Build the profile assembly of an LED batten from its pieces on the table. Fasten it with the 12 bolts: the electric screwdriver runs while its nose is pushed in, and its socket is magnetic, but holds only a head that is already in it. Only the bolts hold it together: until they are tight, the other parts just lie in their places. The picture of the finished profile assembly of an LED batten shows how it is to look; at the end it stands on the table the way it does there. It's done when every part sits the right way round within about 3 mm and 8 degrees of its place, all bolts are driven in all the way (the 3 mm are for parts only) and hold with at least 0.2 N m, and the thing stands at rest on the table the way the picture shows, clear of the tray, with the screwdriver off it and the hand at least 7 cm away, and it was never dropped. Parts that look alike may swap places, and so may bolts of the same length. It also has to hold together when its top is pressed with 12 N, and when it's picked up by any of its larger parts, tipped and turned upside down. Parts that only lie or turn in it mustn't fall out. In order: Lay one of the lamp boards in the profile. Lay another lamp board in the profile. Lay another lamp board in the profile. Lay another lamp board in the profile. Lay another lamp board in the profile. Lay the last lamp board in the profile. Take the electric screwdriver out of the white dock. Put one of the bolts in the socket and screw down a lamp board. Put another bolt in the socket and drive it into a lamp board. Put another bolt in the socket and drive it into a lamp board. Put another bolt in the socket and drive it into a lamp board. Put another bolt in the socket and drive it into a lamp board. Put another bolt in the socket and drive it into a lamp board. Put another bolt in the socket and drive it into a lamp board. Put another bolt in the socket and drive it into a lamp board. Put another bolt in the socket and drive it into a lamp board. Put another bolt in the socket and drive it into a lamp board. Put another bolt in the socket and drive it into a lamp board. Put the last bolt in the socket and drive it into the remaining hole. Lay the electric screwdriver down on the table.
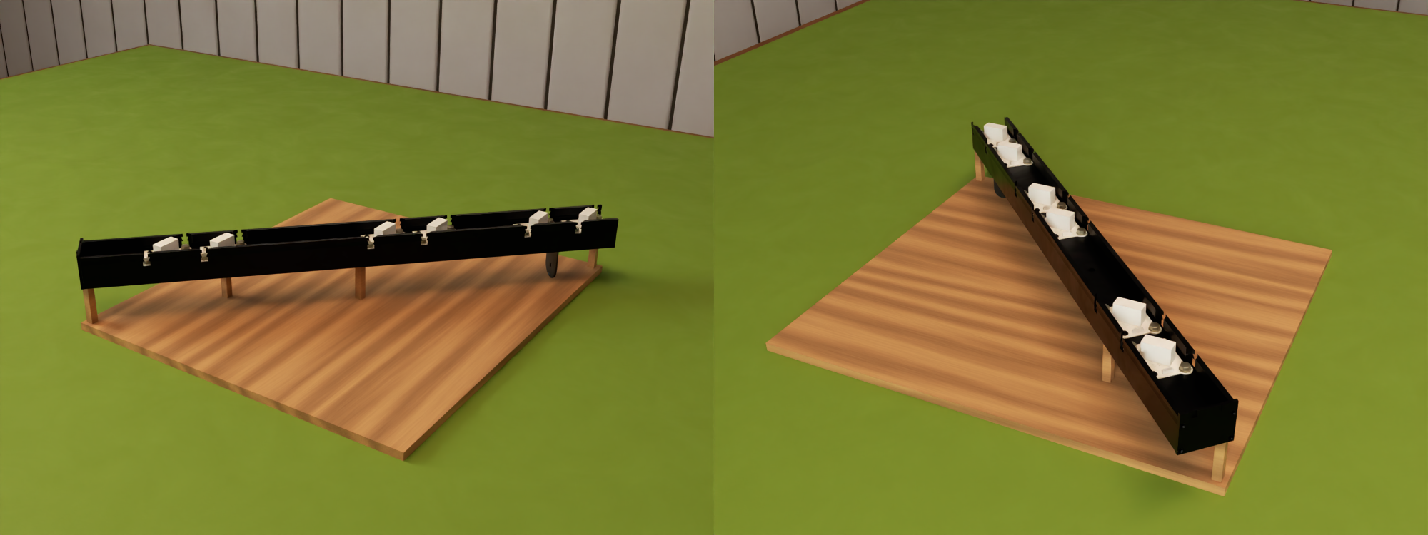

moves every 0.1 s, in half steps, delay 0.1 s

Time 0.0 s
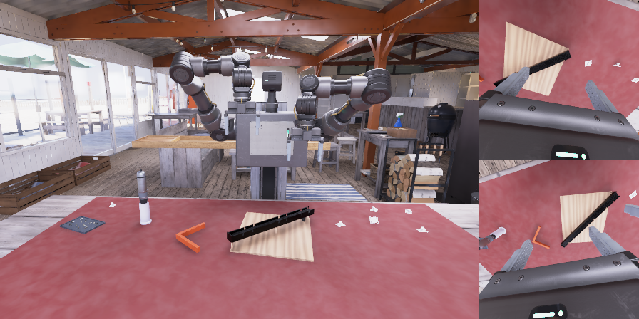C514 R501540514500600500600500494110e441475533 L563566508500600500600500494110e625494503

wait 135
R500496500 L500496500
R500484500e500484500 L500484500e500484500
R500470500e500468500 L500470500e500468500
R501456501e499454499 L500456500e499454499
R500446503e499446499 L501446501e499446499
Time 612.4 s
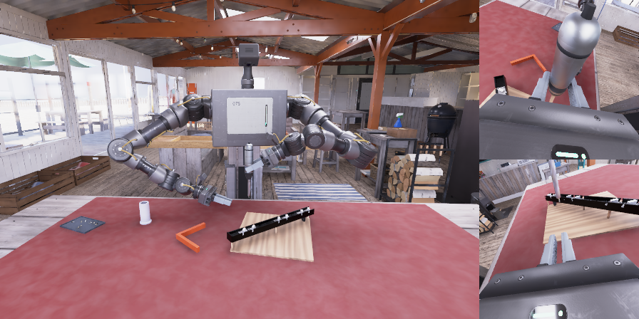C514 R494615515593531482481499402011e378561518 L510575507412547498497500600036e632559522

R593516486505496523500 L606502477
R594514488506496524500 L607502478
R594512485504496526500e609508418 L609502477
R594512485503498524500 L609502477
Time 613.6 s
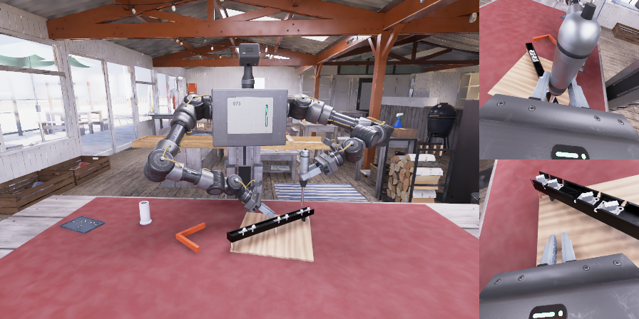C514 R535627508580559488486500401011e422567492 L558580496412547498497500600036e657545550

hold
hold
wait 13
R500502500
R500504500
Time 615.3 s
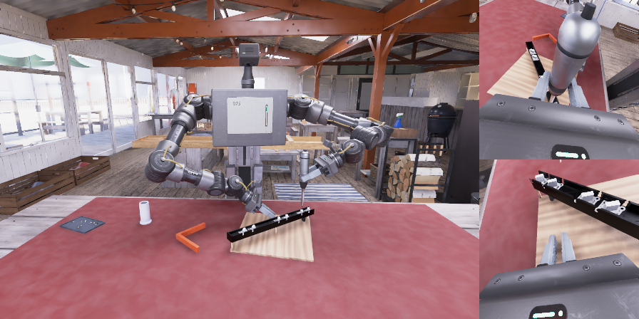C514 R535627508580559488486500401011e422568492 L559580496412547498497500600036e657545550

R500506500
R500508503
R500508503
R499506501
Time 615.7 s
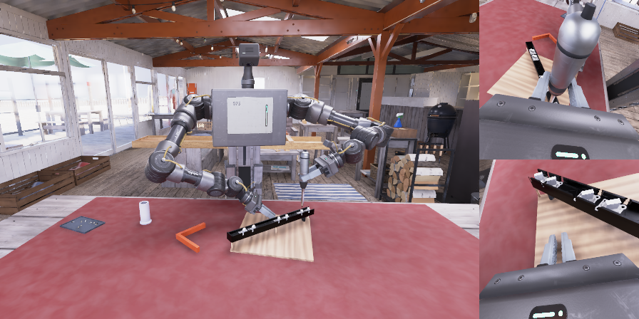C514 R535629508580559488486500401011e422569493 L559580496412547498497500600036e657545550

R500506500
R500506500
R499508501
hold
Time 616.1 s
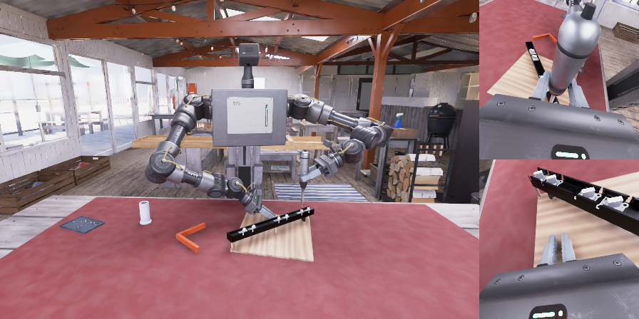C514 R536629508580558488486500401011e422569493 L558580497412547498497500600036e657545550

hold
hold
Re483532529
hold
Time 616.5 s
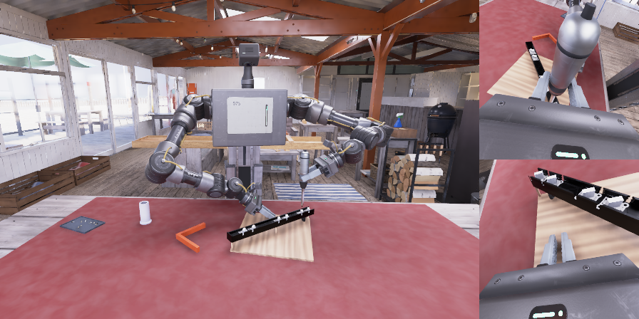C514 R536629508581558488486500401011e421571495 L559581497412547498497500600036e657545550

hold
hold
hold
hold
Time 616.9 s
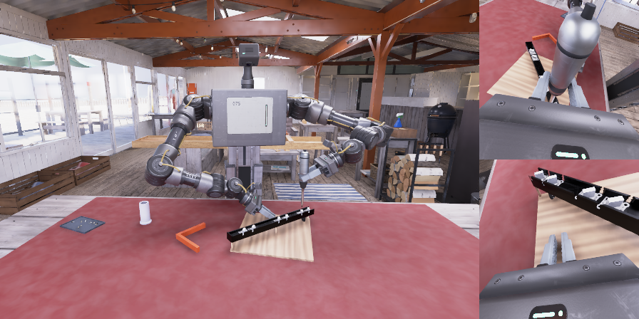C514 R536629508581558488486500401011e420573497 L558580497412547498497500600036e657545550

hold
R497506500
hold
L500498500
R499506499
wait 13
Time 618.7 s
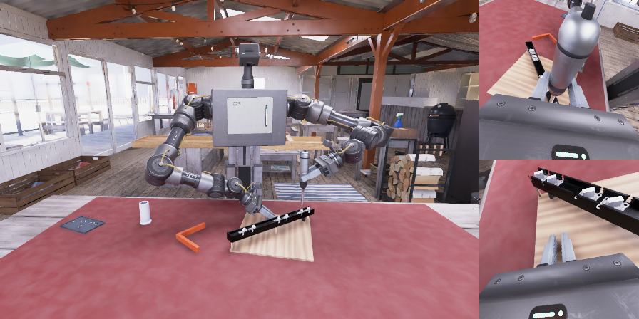C514 R536629508581558488486500401011e420573497 L558580497412547498497500600036e657545550

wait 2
L500502500501500501500
L501510501504500504500
L501518501507500505500
L504526499508500506500
